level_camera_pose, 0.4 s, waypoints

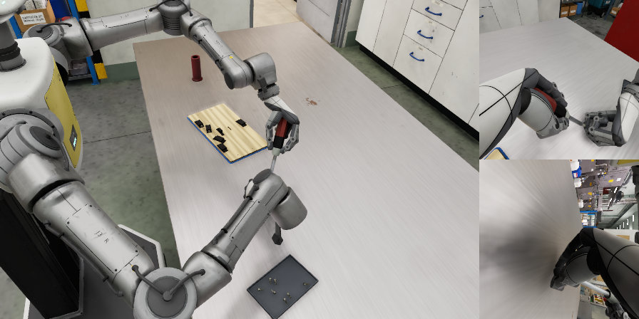R 78 783 701, 35 67 66, -88 0 47, 0, tips 19 45 122, 20 57 123, 7 48 70, -11 45 62. L 111 664 782, -25 79 -56, -96 -26 6, 19, tips 15 -30 133, 27 -64 135, 7 -67 134, -11 -46 60. Base. Camera 794, 0 67 74, 100 0 0
R520696425535567566412500547000t500500500i500500500m500500500r500500500 L528666446475579444404474506019t500500500i500500500m500500500r500500500 B500500500

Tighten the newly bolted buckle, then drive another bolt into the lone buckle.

R520696425535567566412499547000t498504499i501497499r500499501 L527670443475579444404474506004t491473490i497511496m500513494r500501501
